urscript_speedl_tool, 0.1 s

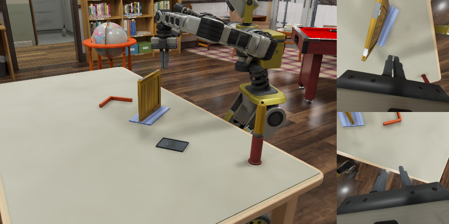R -22 339 1787, -42 91 -7, -85 -37 37, 34. L -16 352 1372, 1 99 -13, 98 -3 -18, 6. Base. Camera 613, 0 39 92, 100 0 0

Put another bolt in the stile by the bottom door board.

speedl(in_tool([0.000, 0.000, 0.000, 0.00, 0.00, 0.00]), a=5) # right
rq_move(177) # right
speedl(in_tool([0.188, -0.092, -0.050, 0.05, 0.46, 0.04]), a=5) # left
rq_move(255) # left
set_base([0.000, 0.000, 0.00])
